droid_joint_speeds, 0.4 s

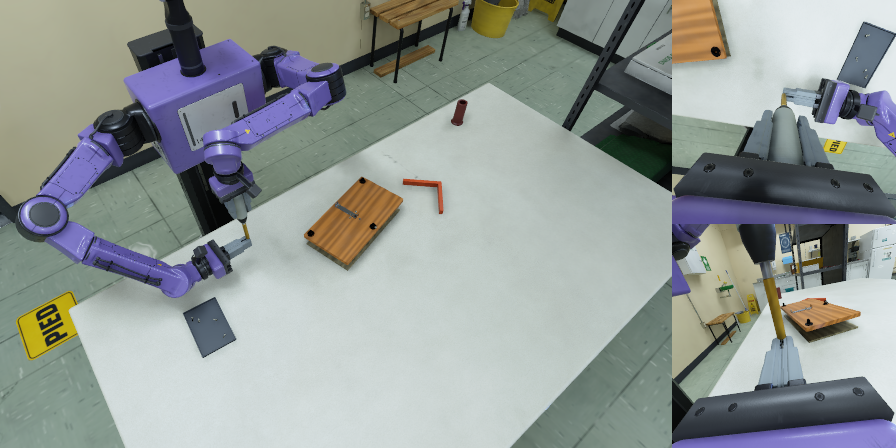R joints 92 62 45 108 39 -61 53, 401 -110 101, 0 100 -4, 100 0 0, 3. L joints 109 3 88 89 -37 -109 -61, 401 -101 245, 1 0 -100, -2 -100 0, 32. Torso joints 696. Base. Camera 1097 -345 1088, -47 38 -79, 63 78 0

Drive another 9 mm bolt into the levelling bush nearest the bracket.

[0.01, 0.00, 0.00, 0.01, -0.01, 0.01, 0.00, 0.82, 0.00, 0.00, 0.00, 0.00, 0.00, 0.00, 0.00, 1.00, 0.000, 0.000, 0.000, 0.000]
